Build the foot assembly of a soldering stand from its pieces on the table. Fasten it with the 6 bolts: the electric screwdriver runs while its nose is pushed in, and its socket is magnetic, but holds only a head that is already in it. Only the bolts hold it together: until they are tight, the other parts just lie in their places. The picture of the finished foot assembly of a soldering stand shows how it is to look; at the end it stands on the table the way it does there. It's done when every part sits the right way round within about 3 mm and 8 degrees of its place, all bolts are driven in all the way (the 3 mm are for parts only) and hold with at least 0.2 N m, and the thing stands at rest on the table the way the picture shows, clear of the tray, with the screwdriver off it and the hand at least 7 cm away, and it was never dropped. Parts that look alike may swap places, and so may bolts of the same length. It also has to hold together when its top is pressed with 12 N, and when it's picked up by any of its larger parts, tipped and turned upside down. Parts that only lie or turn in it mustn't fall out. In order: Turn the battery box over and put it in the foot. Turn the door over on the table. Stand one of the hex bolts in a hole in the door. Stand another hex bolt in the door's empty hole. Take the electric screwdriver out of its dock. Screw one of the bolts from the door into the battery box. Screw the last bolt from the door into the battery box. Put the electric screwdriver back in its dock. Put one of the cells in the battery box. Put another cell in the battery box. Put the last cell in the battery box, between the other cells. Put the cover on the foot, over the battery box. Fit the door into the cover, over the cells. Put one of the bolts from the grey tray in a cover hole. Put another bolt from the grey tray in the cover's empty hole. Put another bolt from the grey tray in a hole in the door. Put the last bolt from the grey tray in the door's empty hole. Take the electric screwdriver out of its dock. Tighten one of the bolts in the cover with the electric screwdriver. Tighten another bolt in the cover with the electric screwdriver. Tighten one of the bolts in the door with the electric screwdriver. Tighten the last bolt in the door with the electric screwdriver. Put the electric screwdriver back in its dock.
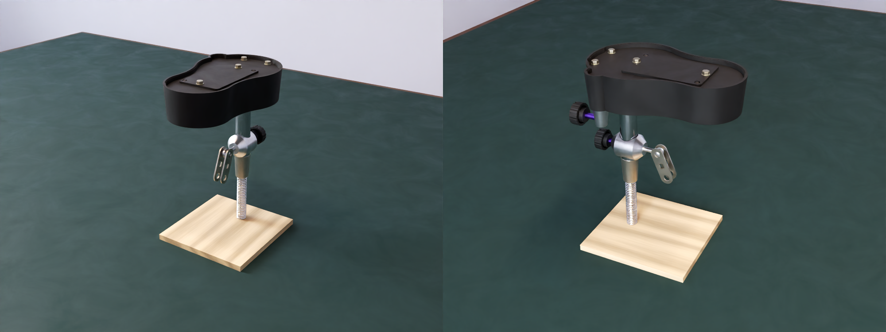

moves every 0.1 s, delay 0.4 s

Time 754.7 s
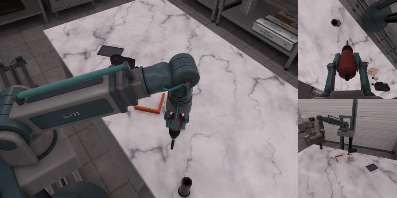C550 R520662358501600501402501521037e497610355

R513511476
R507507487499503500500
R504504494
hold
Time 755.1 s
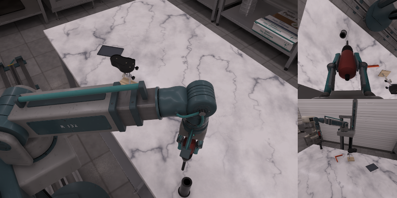C550 R529667342501600501406500534037e505614342

hold
hold
hold
hold
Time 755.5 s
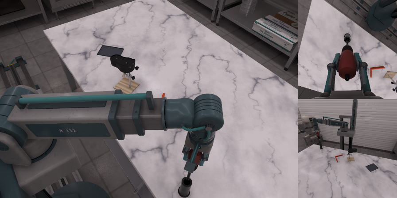C550 R532670337501600500407501537037e507616340

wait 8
R499500500
R499503500
R499508500
R499515500
R500523500
R500530500
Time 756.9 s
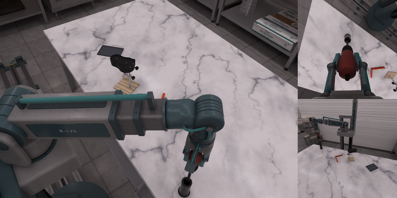C550 R532671337501600500407501537037e507617340

R500535500
R499539500
R499539500
R498536501
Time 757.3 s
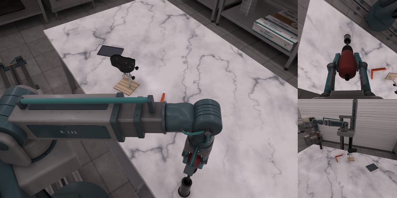C550 R531677337501600500407501537037e506622340

R499529501
R499519501
R499510500
hold
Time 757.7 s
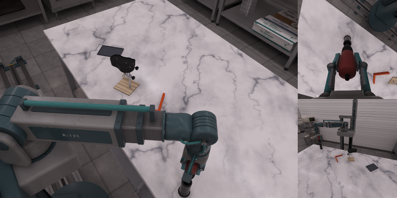C550 R531689337501600500407501537037e506632340

hold
hold
hold
hold
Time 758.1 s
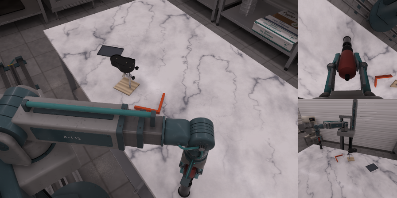C550 R531694337501600500407501537037e506636340

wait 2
R500500500
R500502500
R500505500
R500508500
R500509500
R500508500
hold
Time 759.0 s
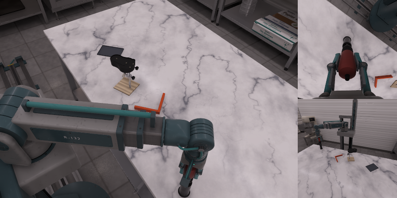C550 R531695337501600500407501537037e506636340

hold
R500499500500500500500
hold
hold
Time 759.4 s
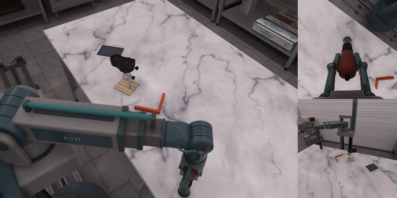C550 R531697337501600500407501537037e506638340

hold
hold
hold
R500500500500500500525
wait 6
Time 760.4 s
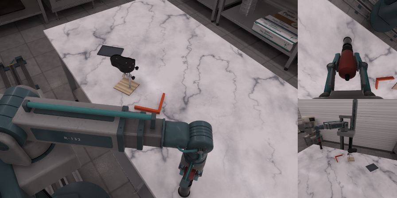C550 R531697337501600500407501537050e506638340

hold
hold
hold
hold
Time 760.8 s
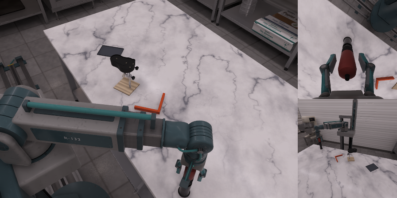C550 R531697337501600500407501537062e506638340

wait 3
R500496500
R500492500
R500483500
R500475500
R501466500
R500459500
R500455500
R500453500
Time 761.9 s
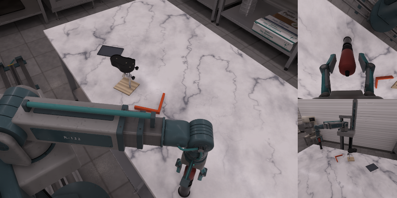C550 R531693337501600500407502537062e506635340

R500456500
R500460500
R500468500
R500477499
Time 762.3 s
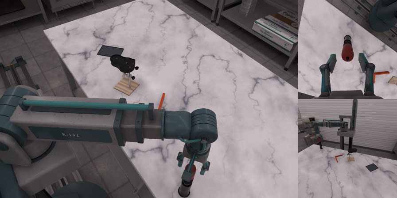C550 R531680337502600500407502537062e506625340

R500486499
hold
hold
hold
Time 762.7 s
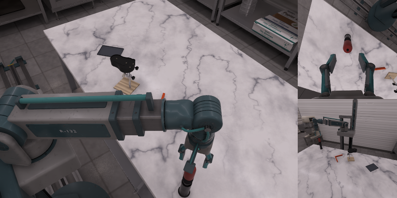C550 R531670337502600500407502537062e506616340

hold
hold
hold
hold
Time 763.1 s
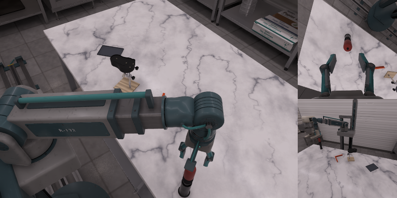C550 R531668337501600500407501537062e506614340

hold
hold
hold
hold
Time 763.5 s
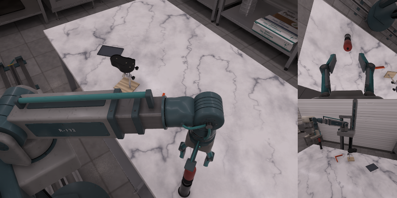C550 R531668337501600500407501537062e506614340

hold
hold
hold
hold
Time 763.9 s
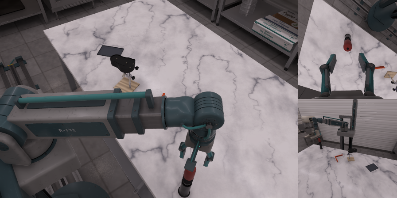C550 R531668337501600500407501537062e506614340

done
